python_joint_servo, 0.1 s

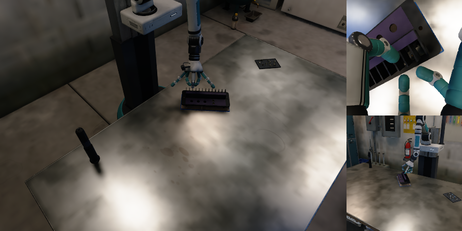R joints -4 43 128 -111 26 -17, 511 -70 83, 32 -38 -87, -55 66 -50, 35, tips 0 -24 132, 113 -37 129, 15 22 132, -15 20 132, -113 -36 129. Torso joints 755. Base. Camera 1113 -834 973, -46 46 -76, 72 70 -1
arm.servo_j([-0.069, 0.746, 2.237, -1.934, 0.446, -0.295])
arm.gripper.move(0.035)
arm.move_thumb(0.000, -0.024, 0.132)
arm.move_index(0.113, -0.037, 0.129)
arm.move_middle(0.015, 0.022, 0.132)
arm.move_ring(-0.015, 0.020, 0.132)
arm.move_little(-0.113, -0.036, 0.129)
torso.move(0.755)
base.move(0.000, 0.000, 0.000)

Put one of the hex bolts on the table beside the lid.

arm.servo_j([-0.043, 0.704, 2.212, -1.686, 0.330, -0.574])
arm.gripper.move(0.020)
arm.move_thumb(0.000, -0.016, 0.127)
arm.move_index(0.106, -0.035, 0.135)
arm.move_middle(0.011, 0.016, 0.128)
arm.move_ring(-0.010, 0.014, 0.127)
arm.move_little(-0.107, -0.034, 0.134)
